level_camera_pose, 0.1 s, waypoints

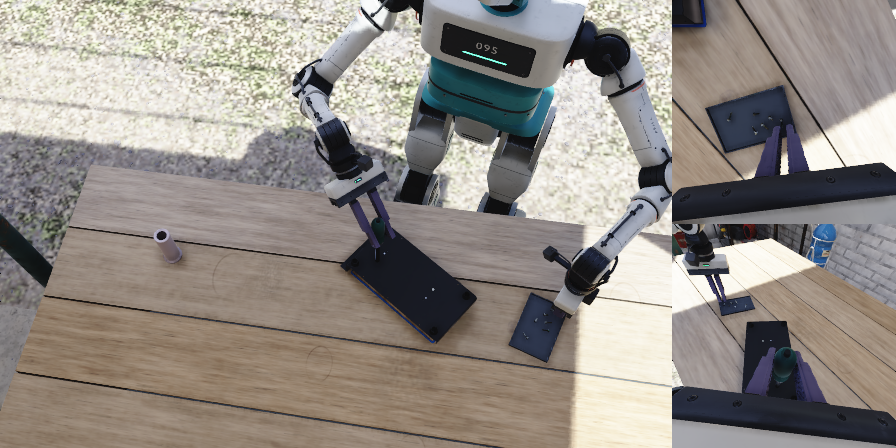R 47 1446 700, 40 69 -60, -84 0 -55, 31. L 472 1629 591, 1 100 0, 58 0 82, 10. Base. Camera 1661, -3 89 45, 100 4 0
R512861425540569440416500445031 L618907398501600500558500582010 B500500500

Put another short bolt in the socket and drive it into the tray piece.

R512861425540570440417501445021
